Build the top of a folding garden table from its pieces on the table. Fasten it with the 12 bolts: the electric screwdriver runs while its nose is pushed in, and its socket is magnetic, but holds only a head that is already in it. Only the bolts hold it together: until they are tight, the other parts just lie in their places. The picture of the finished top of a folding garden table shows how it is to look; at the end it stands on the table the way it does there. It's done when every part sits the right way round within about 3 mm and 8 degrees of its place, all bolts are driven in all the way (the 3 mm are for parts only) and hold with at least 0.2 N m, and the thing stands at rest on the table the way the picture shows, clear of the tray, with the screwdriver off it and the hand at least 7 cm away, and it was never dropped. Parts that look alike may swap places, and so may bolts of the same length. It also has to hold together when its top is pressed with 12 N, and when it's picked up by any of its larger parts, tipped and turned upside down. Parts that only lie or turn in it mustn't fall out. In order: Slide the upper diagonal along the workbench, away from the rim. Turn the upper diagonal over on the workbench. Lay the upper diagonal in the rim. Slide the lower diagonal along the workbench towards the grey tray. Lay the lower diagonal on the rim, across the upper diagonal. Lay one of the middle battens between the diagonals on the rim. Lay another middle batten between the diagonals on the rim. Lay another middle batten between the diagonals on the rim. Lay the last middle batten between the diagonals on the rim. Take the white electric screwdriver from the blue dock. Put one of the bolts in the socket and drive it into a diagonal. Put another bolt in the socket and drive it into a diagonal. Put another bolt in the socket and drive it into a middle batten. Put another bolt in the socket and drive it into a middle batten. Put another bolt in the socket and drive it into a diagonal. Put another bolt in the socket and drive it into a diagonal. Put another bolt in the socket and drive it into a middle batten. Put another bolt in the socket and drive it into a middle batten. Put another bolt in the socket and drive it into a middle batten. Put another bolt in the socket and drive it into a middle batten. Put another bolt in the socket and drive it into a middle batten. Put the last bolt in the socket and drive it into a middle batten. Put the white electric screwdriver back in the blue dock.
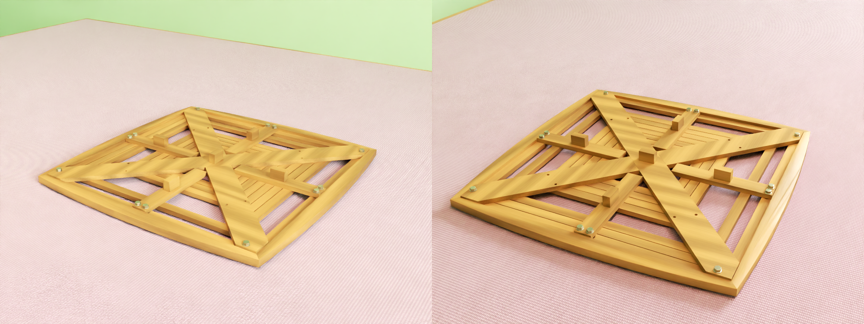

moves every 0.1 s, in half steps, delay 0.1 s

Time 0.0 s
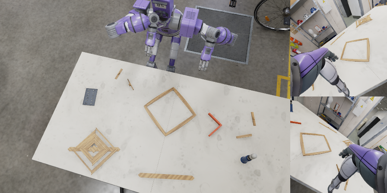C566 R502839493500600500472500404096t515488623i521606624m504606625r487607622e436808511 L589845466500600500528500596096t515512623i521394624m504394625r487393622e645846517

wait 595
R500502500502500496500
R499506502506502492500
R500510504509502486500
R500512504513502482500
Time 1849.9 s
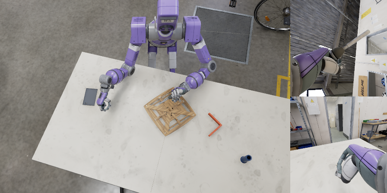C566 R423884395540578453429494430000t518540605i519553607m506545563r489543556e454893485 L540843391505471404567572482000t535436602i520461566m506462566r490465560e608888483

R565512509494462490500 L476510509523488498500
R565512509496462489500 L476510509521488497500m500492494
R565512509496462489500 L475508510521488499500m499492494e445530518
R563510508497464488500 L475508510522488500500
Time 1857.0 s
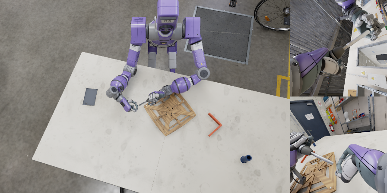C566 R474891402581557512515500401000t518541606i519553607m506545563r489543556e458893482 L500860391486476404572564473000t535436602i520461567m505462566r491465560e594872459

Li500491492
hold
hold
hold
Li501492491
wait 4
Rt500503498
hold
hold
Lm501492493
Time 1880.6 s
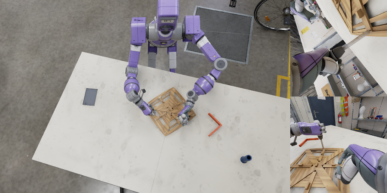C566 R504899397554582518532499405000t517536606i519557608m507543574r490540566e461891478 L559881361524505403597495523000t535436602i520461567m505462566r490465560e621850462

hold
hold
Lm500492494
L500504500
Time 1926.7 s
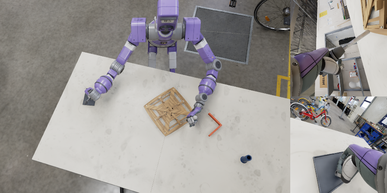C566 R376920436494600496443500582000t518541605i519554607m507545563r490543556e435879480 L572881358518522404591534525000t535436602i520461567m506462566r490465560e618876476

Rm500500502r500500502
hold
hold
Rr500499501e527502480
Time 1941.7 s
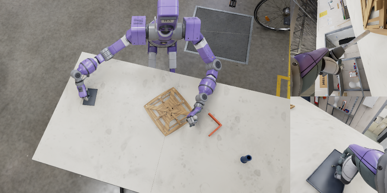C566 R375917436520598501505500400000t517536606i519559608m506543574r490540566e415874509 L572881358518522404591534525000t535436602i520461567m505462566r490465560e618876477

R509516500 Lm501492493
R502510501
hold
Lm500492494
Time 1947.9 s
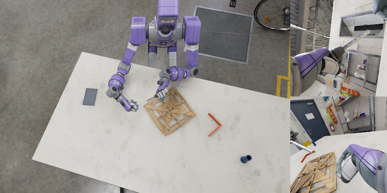C566 R474891403581558513516500401000t518541606i519553607m507545563r490543556e446892487 L522854396533526409562566541000t535436602i520461567m505463566r490465560e579895478

hold
hold
Lr499492494
R500498500e480492506
Re453482515 Li501492491m500492494
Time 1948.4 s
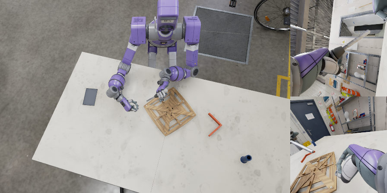C566 R474891403580558513516500401000t518541606i519553607m507545563r490543556e445891488 L522854396533526409562566541000t535436602i520462566m505463566r490465560e579895478

Re435472520
Re432464521
Re434458517
Re439456513
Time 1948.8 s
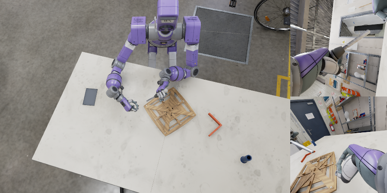C566 R474891403580558513516500401000t518541606i519553607m507545563r490543556e434887491 L522854396533526409562566541000t535436602i520462566m505463566r490465560e579895478

Re442452510
Re448448506
Re458450504
Lm500492495
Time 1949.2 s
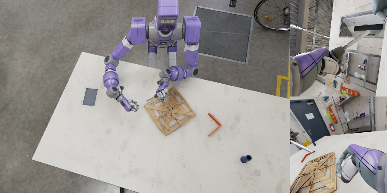C566 R474891403580558513516500401000t518541606i519553607m507545563r490543556e421874493 L522854396533526409562566541000t535436602i520462566m505463566r490465560e579895479

Lr500492495
R500502500
hold
Li501492491
Lm500492494
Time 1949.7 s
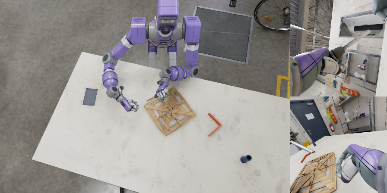C566 R474891403581558512515500401000t518541606i519553607m507545563r490543556e420873493 L522854396533526409562566541000t535436602i520461567m506462567r491465560e579895479

hold
Rt501504498 Le518488482
Le539468461
Le549452448
Lr499493494e547444447
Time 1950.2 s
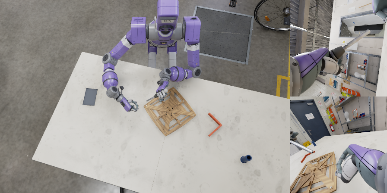C566 R474891403581558512515500401000t518541606i519553607m507545563r490543556e420873493 L522854396533525409562567541000t535436602i520461567m506462567r491465560e583892475

Le543440447
Le537438451
Lm500493493e531434453
Le522446464
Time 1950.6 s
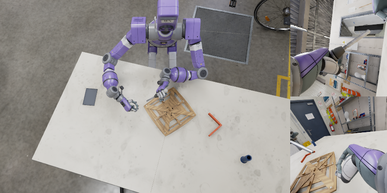C566 R474891403581558512515500401000t518541606i519553607m507545563r490543556e420873493 L522854396533525409562567541000t535436602i520461567m506462566r490465560e594876462

Lr499493493
hold
Ri500497498
hold
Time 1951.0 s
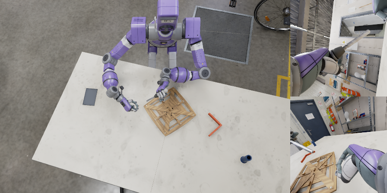C566 R474891403581558512515500401000t518541606i519553607m507545563r490543556e420873493 L522854396533525409562567541000t535436602i520462567m506463566r490465560e595873460

Lm500492494
hold
Lr499492494
hold
hold
hold
hold
hold
hold
Lr500492494
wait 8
L494504499498504499500
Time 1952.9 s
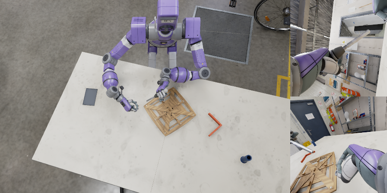C566 R474891403581558512515500401000t518541606i519553607m507545563r490543556e420873493 L522854396533526409562567541000t535436602i520461567m506462566r491465560e595873460

L482514496494508499500m499492494
L468524493487512498500
L456532490483518499500r499492494e492508503
L452534488484518497500
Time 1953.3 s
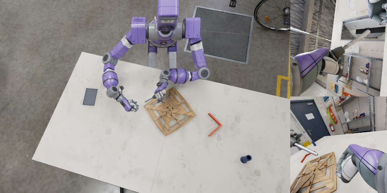C566 R474891403581558512515500401000t518541606i519553607m507545563r490543556e420873493 L515858394525517405566569530000t535436602i520461567m505462566r491465560e594875461

L457534488487512498500
L464530492494508499500
L471528495
L480520499m500492493
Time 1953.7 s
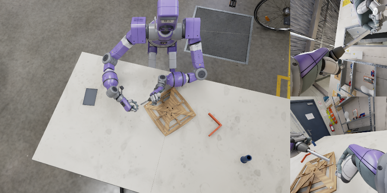C566 R474891403581558512515500401000t518541606i519553607m507545563r490543556e420873493 L508864392520511403569569521000t535436602i520461567m505462566r490465560e590877461

L491508500
hold
hold
Lm501492494
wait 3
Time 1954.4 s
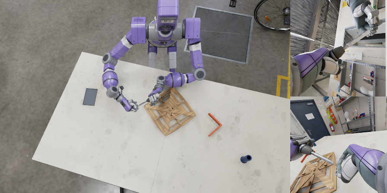C566 R474891403581558512515500401000t518541606i519553607m507545563r490543556e420873493 L506866392519511402569569521000t535436602i520461567m506462566r490465560e588878461

hold
Li500492491
Lr499493493
Lm499492493
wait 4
Li501492491
hold
hold
hold
Lr499492494
Lm501492494
hold
hold
hold
Li501492491
hold
Lm500492494r500492494
hold
R502496501t500503498
R505494503e496492500
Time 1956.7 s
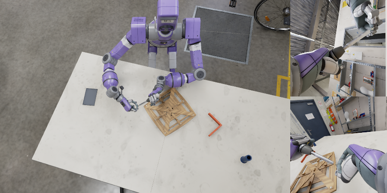C566 R474891403581558512515500401000t518541606i519553607m507545563r490543556e420873493 L506866392519511402569569521000t535436602i520461567m506462566r491465560e588878461

R507492503i500498499m500500501r500500501 Lm499492493
R506494501 L500500500
R504496500
R503496499m500500501
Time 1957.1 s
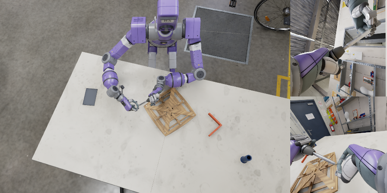C566 R476890403580558512515500401000t518541606i519553607m507545564r490543557e419872493 L506866392519511402569569521000t535436602i520461567m505462566r491465560e588877461

R503498499r500500501
hold
R502502501
R500500504t501502498
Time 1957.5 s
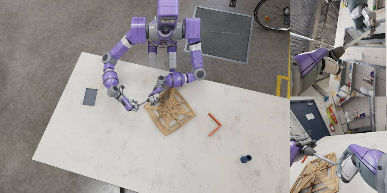C566 R476890403581558512515500401000t517541606i519554607m507545564r490543557e419872493 L506866392519511402569569521000t535436602i520461567m505462566r491465560e588877461

Rm500500501
R498500504i501497499 Lm500492494r499493494
R497500501t500503499
R497498501
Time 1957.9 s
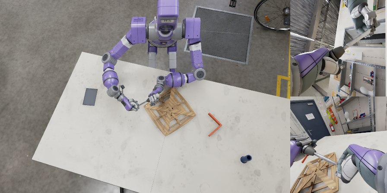C566 R476890404581558512515500401000t518540605i519553608m507545565r490543558e419872494 L506866392519511402569569521000t535436602i520461567m505462566r490465560e588877461

R498496499
R499498497
R502498496
R503500499t501503498
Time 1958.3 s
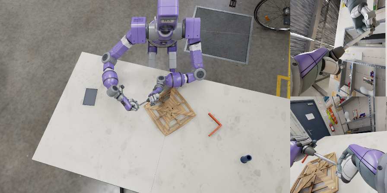C566 R475889403581558512515500401000t517540606i520553608m507545565r490543558e419872493 L506866392519511402569569521000t535436602i520461567m505462566r490465560e588877461

R504500502
Lm501492493
hold
R496504500
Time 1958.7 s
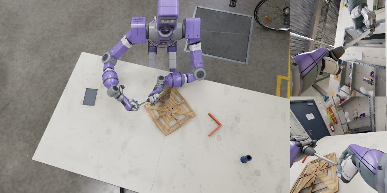C566 R476889403581558512515500401000t518540606i520553608m507545565r490543558e419872494 L506866392519511402569569521000t535436602i520461567m506462566r490465560e588877461

R492506498
R492508498
R492508498 Lm500492494
R491508500
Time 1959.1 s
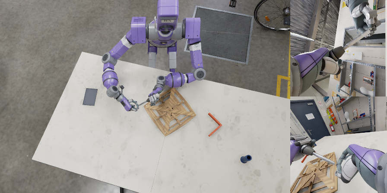C566 R475891403581558512515500401000t518540606i520553608m507545565r490543558e419873494 L506866392519511402569569521000t535436602i520461567m506462566r490465560e588877461

Li502492491
R497502501
Lm499492493
hold
hold
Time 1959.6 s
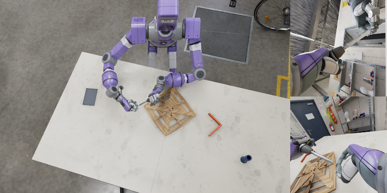C566 R474891403581558512515500401000t518540606i520553608m507545565r490543558e419873494 L506866392519511402569569521000t535436602i520461567m505462566r490465560e588877461

Li500492492
hold
hold
Lm500492494
Li501492491
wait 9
Lr499493493
hold
hold
hold
hold
hold
hold
Lm501493493
hold
L500500500504496502500
L501502503510492502500r500492494
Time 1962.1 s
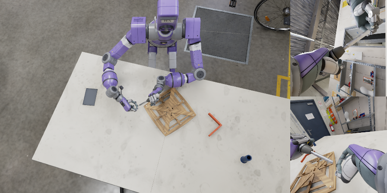C566 R474891403581558512515500401000t518540606i520553608m507545565r490543558e419873494 L506866392520511403569569522000t535436602i520461567m506463566r490465560e588878461

L499506506514488502500m500492494
R500500500 L500508509516486503500e476506500
L499506506513486504500
L501502503508492502500
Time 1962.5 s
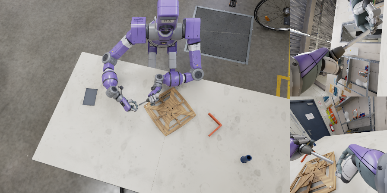C566 R474892403581558512515500401000t518540606i520553608m507545565r490543558e419873494 L507868393529521406565568535000t535436602i520461567m506462566r491465560e583879461

Lm499492494r499492494
hold
hold
hold
hold
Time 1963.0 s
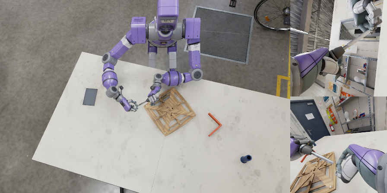C566 R474891403581558512515500401000t518540606i520553608m507545565r490543558e419873494 L507868393530522407564567536000t535436602i520461567m505462566r491465560e583879462

Rt502504498
hold
hold
hold
hold
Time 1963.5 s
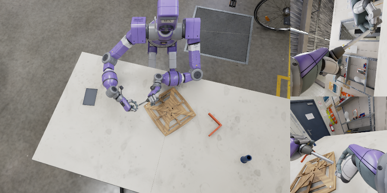C566 R474891403581558512515500401000t519540606i520553608m507545565r490543558e419873494 L507868393530522407564567536000t535436602i520461567m505462566r491465560e583879462

hold
hold
Rt500504498
hold
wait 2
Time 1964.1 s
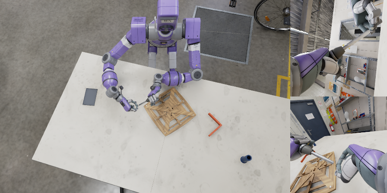C566 R474891403581558512515500401000t519540606i520553608m507545565r490543558e419873494 L507868393530522407564567536000t535436602i520461567m505462566r491465560e583879462

hold
Lm500493493
hold
hold
Lr499492494
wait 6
R503496499 Lm501492494
R507494499 Li500492491
R509494500
R509494500 Lm500492494
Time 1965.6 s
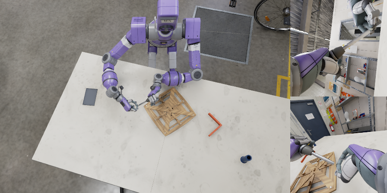C566 R474891403581558512515500401000t519540606i520553608m507545565r490543558e419873493 L507868393530522407564567536000t535436602i520461567m506462566r490465560e583879462

R506494501
R504496500
R501498498
R503500499 Li501492491
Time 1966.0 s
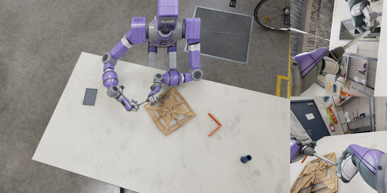C566 R475890403581558512515500401000t518541606i520553608m507545565r490543558e419873493 L507868393530522407564567536000t535436602i520461567m506462566r490465560e583879462

hold
R501500503 Lm499492493
R500500504
hold
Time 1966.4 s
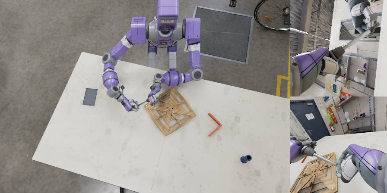C566 R476890403581558512515500401000t518541606i520553608m507545565r490543558e419873493 L507868393529522407564567536000t535436602i520461567m505462566r490465560e583879462

R499498502
R497498501
R498498499
hold
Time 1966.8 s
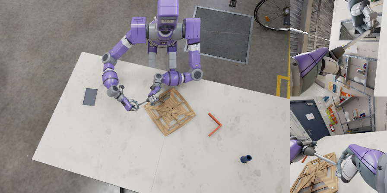C566 R475890403581558512515500401000t518541606i520553608m507545565r490543558e419872494 L507868393529522407564567536000t535436602i520461567m505462566r490465560e583879462

R502500496
R503500499
hold
R502498501
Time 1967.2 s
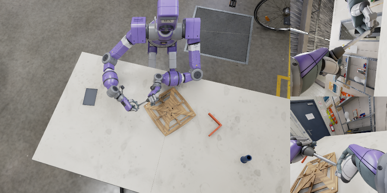C566 R476890403581558512515500401000t518541606i520553608m507545565r490543558e419873493 L507868393530522407564567536000t535436602i520461567m505462566r490465560e583879462

hold
R498502499 Lm501492494
R494506499 Li502492491
R490510498
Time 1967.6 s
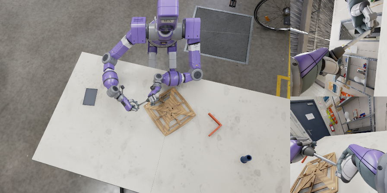C566 R476890403581558512515500401000t518541606i520553608m507545565r490543558e419873493 L507868393529522407564567536000t535436602i520461567m505462566r490465560e583879462

R489508499
R491508500
R494506499
Lr499493493
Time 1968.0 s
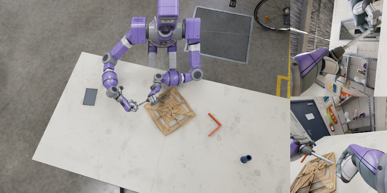C566 R473892403581558512515500401000t518541606i520553608m507545565r490543558e420873493 L507868393530522407564567536000t535436602i521461567m506462566r490465560e583879462

Li500492491m499493493
hold
hold
hold
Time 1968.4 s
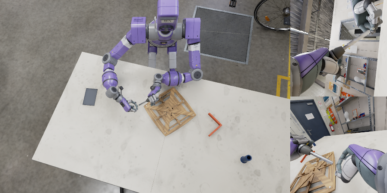C566 R473892402581558512515500401000t518541606i520553608m507545565r490543558e420873493 L507868393530522407564567536000t535436602i520461567m505462566r491465560e583879462

Lm500492494
hold
hold
hold
Lr500492494
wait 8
Lr499492494
hold
hold
hold
hold
hold
Li501492491
hold
hold
hold
hold
hold
Rt501502498i500499499 L504496500
Rt500501500i500499500 L519486498501500498500
R497502501t500499500i500501500 L536484489502502492500
R496508500t500498500i500502500 L554492470505504480500
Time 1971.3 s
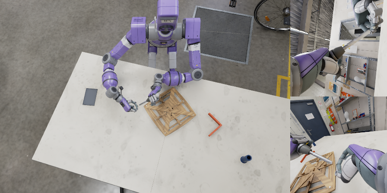C566 R473892402581558512515500401000t518540606i519553608m507545565r490543558e420873493 L509866393530521407565567536000t535436602i520461567m505462566r490465560e587878461

R499512497499498502500t500497500i500503500 L563502457507506472500e571460490
R515510496499496506500t500497500i500504500m500499503r500499503 L568506450507508468500
R532506493498496510500i499503500m500499505r500499505 L570508451505508467500
R545506493496494513500m500500506r500499505 L572508452505508467500
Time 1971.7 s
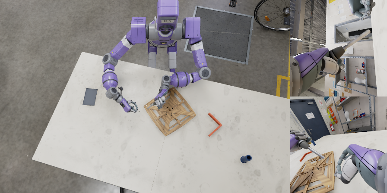C566 R475894402579560514517500401000t518537606i519557608m507544567r490542559e421874492 L522867384530518406579550535000t535436602i520461567m505462566r490465560e602870460

R553506492498492514500i499500500m500500505r500499505 L572508452505508467500e564448501
R553506492498492514500m500500504 L572506450505508467500
R552506494495492515500r500499503 L572506450505508467500
R552506494495492515500 L572508450503508466500
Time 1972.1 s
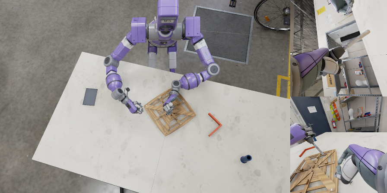C566 R485896400571568516523499403000t518537606i518558608m507544573r490541565e424874486 L537868374529513405591528531000t535436602i520461567m505462566r490465560e614860461

R550506493497492516500 L572508452503508466500e539454507
R551508491497492516500 L572508450503508466500
R550508493496494513500 L564512455503506470500m501492494
R547506494496494513500 L548524465501504479500
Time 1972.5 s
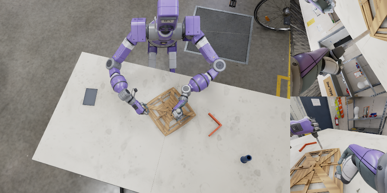C566 R495898399562576518528500404000t518537606i518558608m507544574r490540566e429874480 L552870363526506404596504526000t535436602i520461567m505462566r490465560e620852462

R540504495497494512500 L526530479502504487500
R531502495498494510500 L511534492m500492494e497510501
R523504498e509494486 L504528497
R512502499498498504500 L500516500
